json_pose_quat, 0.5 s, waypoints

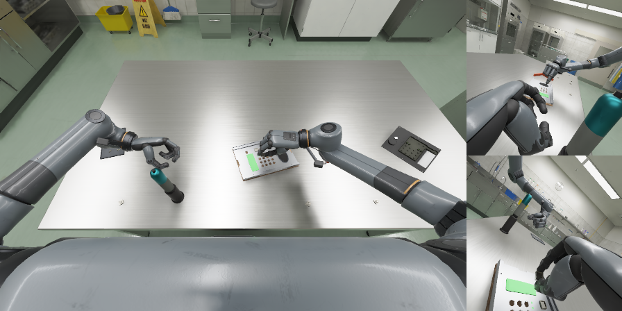R 455 -113 84, 6 50 -87, 14 85 50, 3, tips 16 31 124, 24 58 126, 6 44 68, -13 41 59. L 382 202 131, -63 -57 -54, -63 77 -8, 4, tips 17 -32 108, 25 -61 110, 6 -43 74, -13 -40 66. Base. Head 0 60. Camera 117 0 647, 50 0 -87, 0 -100 0
{"right": {"position": [0.455, -0.113, 0.084], "rotation": [0.010, 0.073, 0.963, 0.259], "gripper": 0.003, "thumb": [0.016, 0.031, 0.124], "index": [0.024, 0.058, 0.126], "middle": [0.006, 0.044, 0.068], "ring": [-0.013, 0.041, 0.059]}, "left": {"position": [0.382, 0.202, 0.131], "rotation": [0.440, 0.276, -0.832, 0.194], "gripper": 0.004, "thumb": [0.017, -0.032, 0.108], "index": [0.025, -0.061, 0.110], "middle": [0.006, -0.043, 0.074], "ring": [-0.013, -0.040, 0.066]}, "base": [0.000, 0.000, 0.000], "head": [-0.002, 1.046]}

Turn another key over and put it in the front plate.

{"right": {"position": [0.463, -0.117, 0.064], "rotation": [0.009, 0.022, 0.995, 0.094], "gripper": 0.000, "thumb": [0.017, 0.038, 0.122], "index": [0.024, 0.052, 0.123], "middle": [0.006, 0.044, 0.067], "ring": [-0.013, 0.041, 0.060]}, "left": {"position": [0.354, 0.298, 0.093], "rotation": [0.204, 0.210, -0.949, 0.114], "index": [0.025, -0.061, 0.109], "middle": [0.006, -0.043, 0.075]}, "head": [-0.004, 1.046]}
